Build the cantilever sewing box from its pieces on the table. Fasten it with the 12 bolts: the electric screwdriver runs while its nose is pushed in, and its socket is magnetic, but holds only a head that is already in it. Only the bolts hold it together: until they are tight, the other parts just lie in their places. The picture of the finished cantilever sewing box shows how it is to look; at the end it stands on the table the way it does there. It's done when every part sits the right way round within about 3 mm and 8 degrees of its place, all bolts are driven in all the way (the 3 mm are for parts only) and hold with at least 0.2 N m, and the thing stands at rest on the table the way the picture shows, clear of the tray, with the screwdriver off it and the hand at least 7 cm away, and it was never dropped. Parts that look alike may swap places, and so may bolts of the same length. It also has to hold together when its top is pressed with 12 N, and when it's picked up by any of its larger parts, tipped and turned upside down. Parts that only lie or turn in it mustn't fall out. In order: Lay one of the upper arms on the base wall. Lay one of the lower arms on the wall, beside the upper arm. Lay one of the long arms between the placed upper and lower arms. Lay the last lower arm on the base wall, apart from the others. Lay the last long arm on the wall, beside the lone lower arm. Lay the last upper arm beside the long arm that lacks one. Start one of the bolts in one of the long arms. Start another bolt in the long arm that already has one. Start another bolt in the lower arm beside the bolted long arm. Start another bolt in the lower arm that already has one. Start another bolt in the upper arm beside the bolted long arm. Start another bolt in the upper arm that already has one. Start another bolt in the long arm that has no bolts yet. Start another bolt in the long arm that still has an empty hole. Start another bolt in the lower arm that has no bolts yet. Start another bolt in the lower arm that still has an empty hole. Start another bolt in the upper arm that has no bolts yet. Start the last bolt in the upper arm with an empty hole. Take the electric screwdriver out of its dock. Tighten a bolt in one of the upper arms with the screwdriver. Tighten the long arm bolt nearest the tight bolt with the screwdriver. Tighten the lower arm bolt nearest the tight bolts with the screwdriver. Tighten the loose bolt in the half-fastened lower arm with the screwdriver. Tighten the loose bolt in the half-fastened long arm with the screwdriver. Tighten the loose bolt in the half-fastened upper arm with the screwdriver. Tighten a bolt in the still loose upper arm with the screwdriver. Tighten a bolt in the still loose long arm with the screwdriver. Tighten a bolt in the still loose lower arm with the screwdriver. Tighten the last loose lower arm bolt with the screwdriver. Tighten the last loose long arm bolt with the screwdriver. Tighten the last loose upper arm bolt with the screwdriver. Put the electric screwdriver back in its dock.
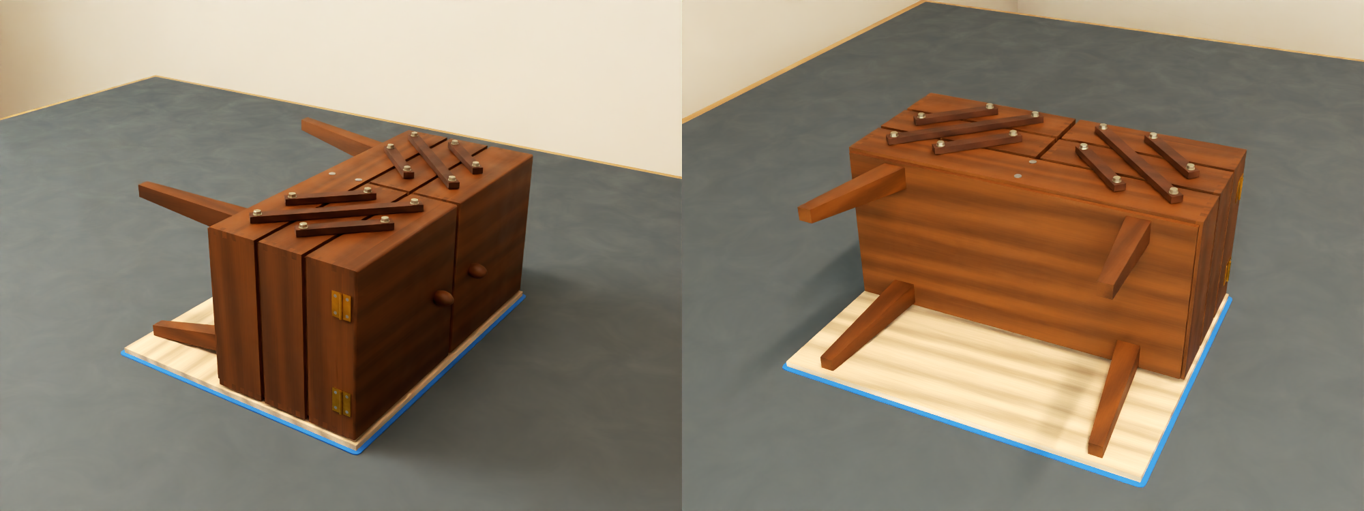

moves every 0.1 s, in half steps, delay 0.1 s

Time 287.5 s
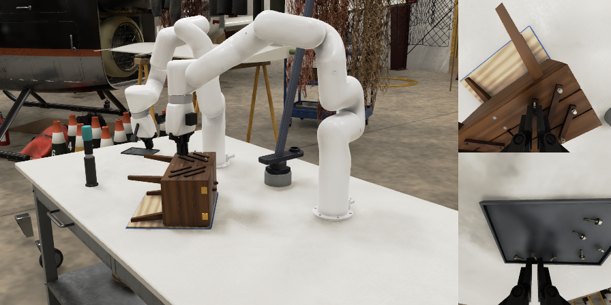C516 R409656820516595527408505538008e461524767 L462617658500600500561500579006e561523635

L500498497
R499502502
L501500498
R500502500 L503502503
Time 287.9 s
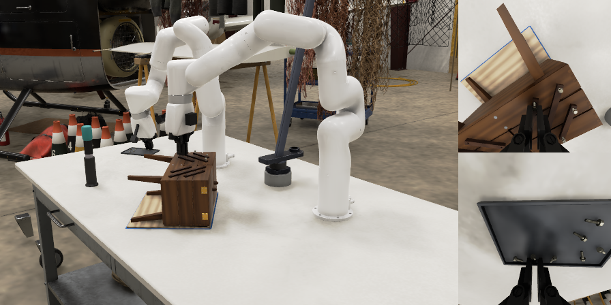C516 R409656820516595527408504538008e461524767 L462617658500600500561500579006e561523635

hold
L499500504
L497502500
hold
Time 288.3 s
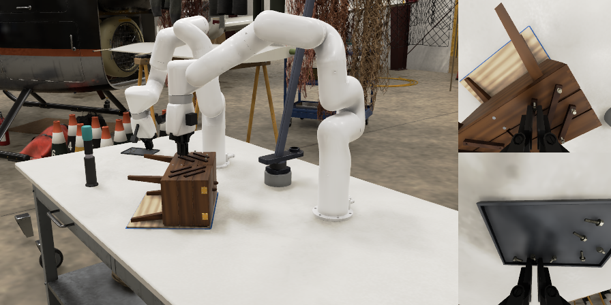C516 R409656820516595527408504538008e461524767 L462617658500600500561500579006e561523635

L501504498
hold
hold
hold
